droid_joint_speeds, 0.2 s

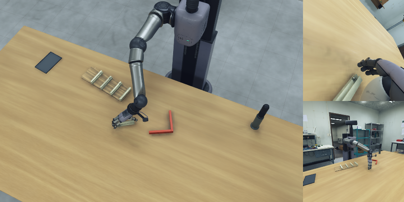R joints 94 8 51 49 79 66 -84, 662 -117 21, -4 -3 -100, 70 -72 -1, 81, tips 12 -23 96, 18 102 97, 3 102 98, -11 103 94. Torso joints 698. Base. Camera 1332 367 1552, -48 -23 -85, -42 91 -1

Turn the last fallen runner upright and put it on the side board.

[-0.04, -0.01, -0.01, -0.03, -0.01, -0.03, 0.01, 0.00, 0.000, 0.000, 0.000, 0.000, 0.000, 0.000, 0.000, 0.000, 0.000, 0.000, 0.000, 0.000, 0.000, 0.000, 0.000, 0.00]
